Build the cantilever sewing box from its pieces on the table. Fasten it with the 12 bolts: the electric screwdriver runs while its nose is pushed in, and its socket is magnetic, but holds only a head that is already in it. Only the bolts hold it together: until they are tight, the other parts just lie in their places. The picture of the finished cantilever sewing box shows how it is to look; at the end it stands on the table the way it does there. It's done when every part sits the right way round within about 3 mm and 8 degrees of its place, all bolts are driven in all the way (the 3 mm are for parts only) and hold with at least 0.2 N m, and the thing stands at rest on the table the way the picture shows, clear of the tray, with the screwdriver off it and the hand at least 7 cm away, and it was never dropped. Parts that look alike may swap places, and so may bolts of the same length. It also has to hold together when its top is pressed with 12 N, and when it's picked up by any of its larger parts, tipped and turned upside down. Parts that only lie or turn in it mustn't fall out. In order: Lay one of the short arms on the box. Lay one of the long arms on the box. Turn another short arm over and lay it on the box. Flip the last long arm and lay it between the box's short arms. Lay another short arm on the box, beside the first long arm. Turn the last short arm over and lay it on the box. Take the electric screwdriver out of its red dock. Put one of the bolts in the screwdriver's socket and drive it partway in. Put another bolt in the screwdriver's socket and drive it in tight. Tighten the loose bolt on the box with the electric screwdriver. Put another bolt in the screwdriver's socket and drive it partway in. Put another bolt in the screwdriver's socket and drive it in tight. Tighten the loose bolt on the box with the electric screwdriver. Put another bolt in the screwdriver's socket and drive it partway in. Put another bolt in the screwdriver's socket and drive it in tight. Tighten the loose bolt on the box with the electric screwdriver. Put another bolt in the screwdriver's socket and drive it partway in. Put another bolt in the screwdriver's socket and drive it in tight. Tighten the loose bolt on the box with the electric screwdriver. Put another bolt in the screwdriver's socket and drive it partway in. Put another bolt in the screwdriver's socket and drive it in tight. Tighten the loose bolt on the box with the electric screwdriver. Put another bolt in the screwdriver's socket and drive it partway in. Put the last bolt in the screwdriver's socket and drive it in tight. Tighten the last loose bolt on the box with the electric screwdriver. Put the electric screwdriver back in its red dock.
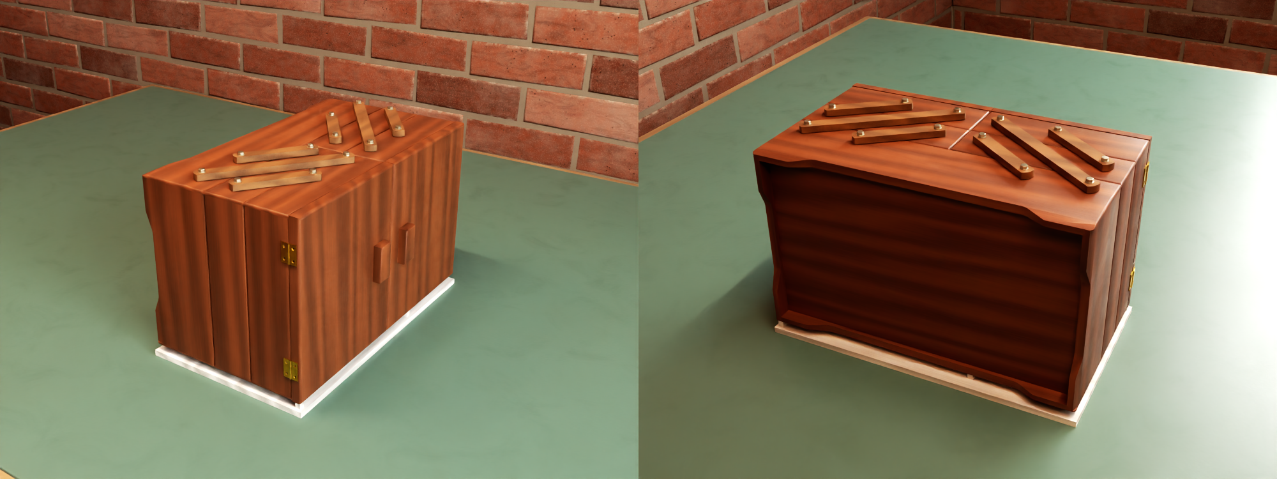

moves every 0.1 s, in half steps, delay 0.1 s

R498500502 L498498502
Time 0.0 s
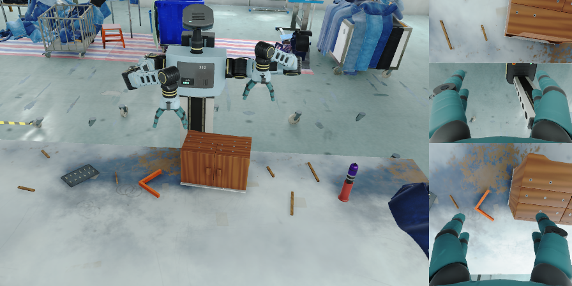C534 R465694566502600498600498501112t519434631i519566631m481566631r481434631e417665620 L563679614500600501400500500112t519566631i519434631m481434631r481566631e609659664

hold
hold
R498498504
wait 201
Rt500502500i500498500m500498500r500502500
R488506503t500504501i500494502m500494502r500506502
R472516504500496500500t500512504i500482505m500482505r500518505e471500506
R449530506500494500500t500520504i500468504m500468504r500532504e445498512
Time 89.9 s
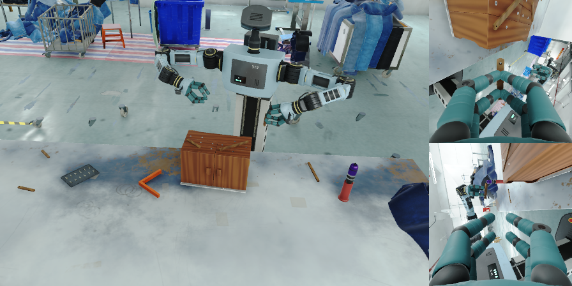C534 R502691630590531468470595509016t519484631i519516631m481516631r481484631e438678724 L572696595422554531442419497000t519505629i519494629m481494629r481505629e670671632

R537500491490500475500 L453492534500504524500
R539500489490500477500 L451492534500504524500
R539500489492500477500 L449494534500504526500
R539500489492500479500 L447494534500504526500
R537500489493502481500 L449494534500502526500
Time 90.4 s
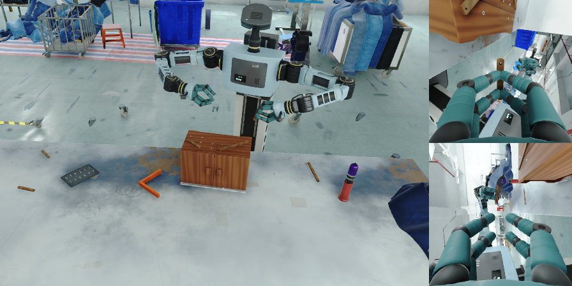C534 R510691627594513467487599502016t519484631i519516631m481516631r481484631e438682721 L562694602415540534457410498000t519505629i519494629m481494629r481505629e669672631

R537498489495502486500 L449492534500502524500
R535498489497502490500 L449492534500502524500
R533498491496500494500 L449494536500502524500t500478486
R533500491496500496500e500508474 L451494536500502526500
R531500492 L451494536500502526500e481518482
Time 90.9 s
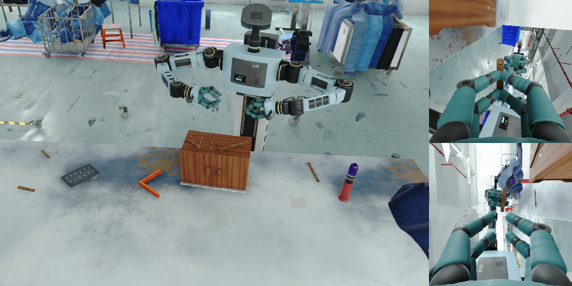C534 R517691624594503466496600499016t519484631i519516631m481516631r481484631e439686716 L551693609410524536474404499000t519505629i519494629m481494629r481504629e666676628

R527500494e502506480 L451494534500502526500
R522500496500500498500 L451494534500500524500
R518500495 L451496532500500524500
R516500495 L455494531500500522500
R516500495 L460496529500500520500
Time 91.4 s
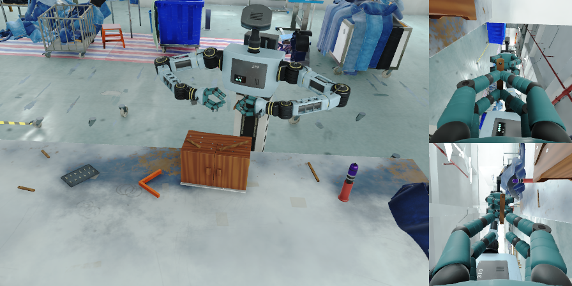C534 R522691622594501466498600499016t519484631i519516631m481516631r481484631e439687712 L540691616407508537491400499000t518505629i519494629m481495629r481504629e661681624

R512500497 L472496522501500514500
hold
L496498506500500504500
hold
L502500502
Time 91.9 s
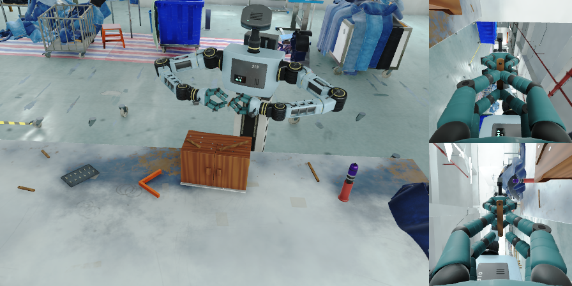C534 R524691622594501466498600499016t519484631i519516631m481516631r481484631e439688711 L535691619407500537499400498000t518505629i519494629m481495629r481504629e659684623

hold
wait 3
R502498502
R510498499498500502500
R520498496
R525498494
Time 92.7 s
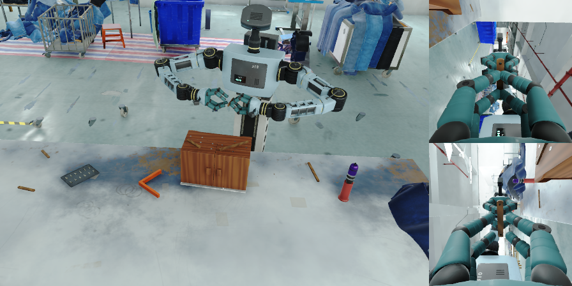C534 R525691621594502466498600498016t519484631i519516631m481516631r481484631e440688710 L535691619407500537499400498000t518505629i519494629m481495629r481504629e659684623

R524498496
R520498496498502500500
R516498497
R510498499
R506498500
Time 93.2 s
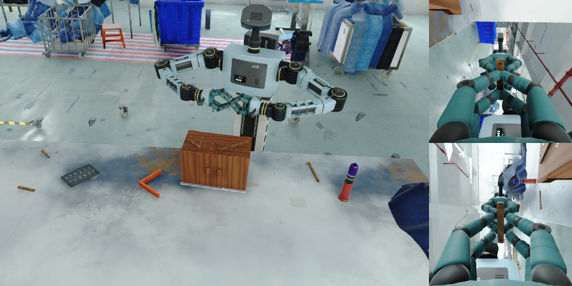C534 R529691620594501465497600497016t519484631i519516631m481516631r481484631e440689708 L535691619407500537499400498000t518505629i519494629m481495629r481504629e659684623

hold
hold
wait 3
Rt500506500i500495500m500495500r500505500
hold
Rt500506500m500495500r500505500
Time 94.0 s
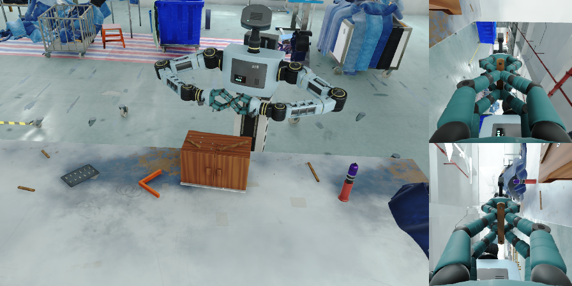C534 R529691620594501465498600497009t519488631i519513631m481514631r481487631e440689707 L535691619407500537499400498000t518505629i519494629m481495629r481504629e659684623

Rt500506500i500495500m500495500r500505500
Rt500501500i500501500m500500499r500505500
Ri500501500r500503500
Rt500507497i500491496m500490496r500508496
hold
Rr500507496
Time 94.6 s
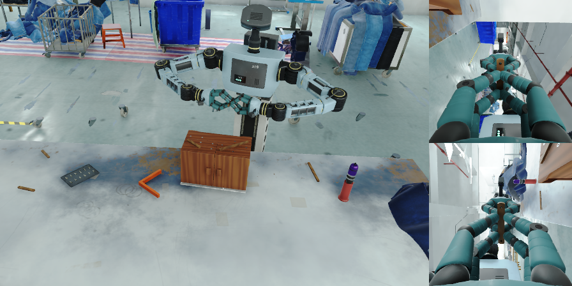C534 R529691620594501465498600497000t519493630i519509630m481509630r481493630e440689708 L536691619407500537499400498000t518505629i519494629m481495629r481504629e659684623

Ri500494498m500493498r500505498
Rt500504498i500493497m500493497r500507497
Rt500505498i500492497m500492497r500508497
Rt500506497i500491496m500491496r500509496
Rt500507496i500490495m500489495r500510495
Rt500508496i500489494m500488494r500511494
Ri500487494m500487494r500513494
Rt500509495i500486493m500486493r500514493
Rt500510495i500485492m500485492r500515492
Rt500511495i500484492m500483492r500516491
Rt500512494i500483491m500482491r500517490
Ri500482490m500481490r500518489 Lt500482489i500530478m500529479r500472479
Rt500513493i500481489m500480489r500519489 Lt500494496i500515491m500514492r500487492
Rt500514492i500480488m500479488r500520488 Lt500507501i500495500m500495500r500506501
Rt500515492i500479488m500478487r500522487 Lt500511502i500489501m500489502r500512502
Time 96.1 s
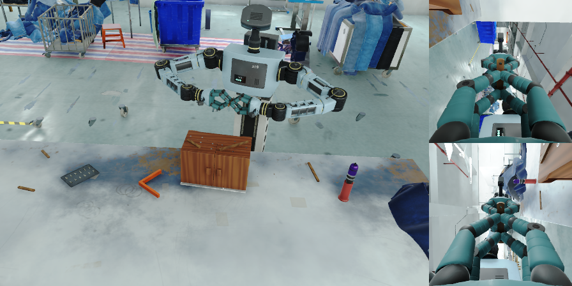C534 R529691620594501466497600497000t519495630i519507629m481506629r481495630e440689707 L536691619407500537499400498000t518507629i519494629m481494629r481506629e659684623

Rt500516491i500477487m500477486r500523486 Li500489502
Ri500476486m500476485r500524485 Lt500506502m500491502
Rt500517490i500475485m500475484r500525484
Ri500474483m500474483r500526483
Rt500518489m500473482r500526482 L502498502
Rt500519488i500472481m500472481r500527481 L504498500
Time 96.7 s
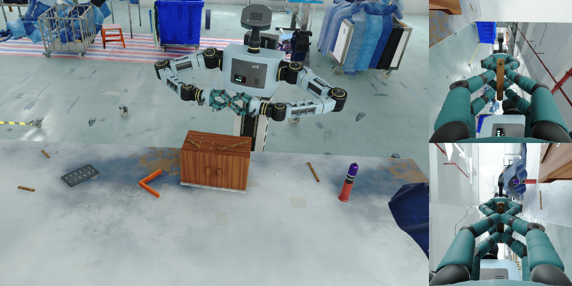C534 R529691620594501465498600497000t519495630i519507629m481507629r481495630e440689707 L535691619407500537499400498017t518517631i519484631m481483631r481516631e659684623

Rt500520488m500471480r500528480 L512500499
Rt500520487i500471479m500470479r500529479 L523500494
Rt500521487i500470479m500469478r500530478 L535502491
Rt500522486i500469477m500468477r500531477 L545500486
Ri500468476m500468476r500532476 L539500487
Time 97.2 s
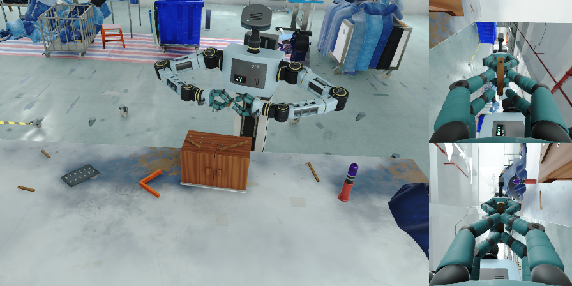C534 R529691620594501465498600497000t519495630i519507629m481506629r481495629e440689707 L540691617407500537499400498017t518517631i519484631m481483631r481516631e662683625

Rt500523485i500467475m500467475r500533475 L525500492
Rt500524484i500466474m500466474r500533474 L510500499
Ri500466473m500465473r500534473
hold
hold
hold
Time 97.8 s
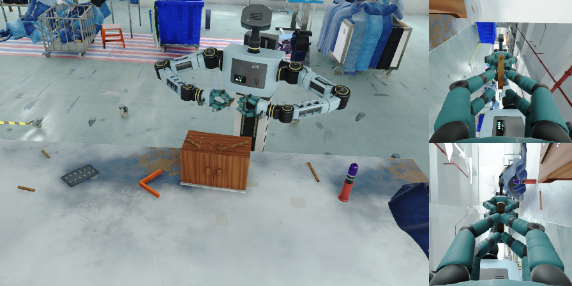C534 R529691620594501465498600497000t519495630i519507629m481506629r481495630e440689707 L544691616407500537499400498017t518517631i519484631m481483631r481516631e664682627

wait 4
R500498502500500502500
R496500496497500508500 L506498500498500496500
R493502489495500518500 L510498497497500492500
R489506483494498524500 L514498495495500490500
R488506479494498528500 L516498495495500490500
R486506477494498528500 L516498495495500488500
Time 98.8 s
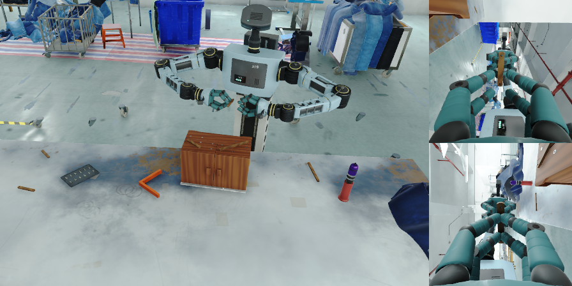C534 R528692618594509466488599495000t519495630i519507629m481506629r481495630e440686705 L545691615407505537495400500017t518517631i519484631m481483631r481516631e665681628

R486506477492498529500 L519498493495500488500
R486506477492498529500 L521500494493500483500
R488506479492498529500 L527500490491500481500
R490504479494496528500 L531500490492500477500
R490506479494496528500 L531500490492500477500
